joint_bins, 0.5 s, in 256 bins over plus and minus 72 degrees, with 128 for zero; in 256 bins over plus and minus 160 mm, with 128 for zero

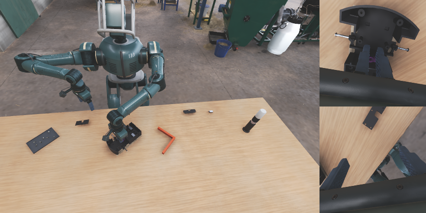R joints 115 63 -103 129 -75 90 113, 338 -230 153, 0 1 -100, -73 -68 0, 98. L joints 94 -3 -105 54 -78 78 3, 544 -45 51, 1 -2 -100, -80 -60 0, 13. Torso joints 278. Base. Camera 1005 66 863, -64 15 -75, 16 99 6

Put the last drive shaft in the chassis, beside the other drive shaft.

128 128 128 128 128 128 128 226 136 129 132 129 132 136 128 31 128 128 128 128
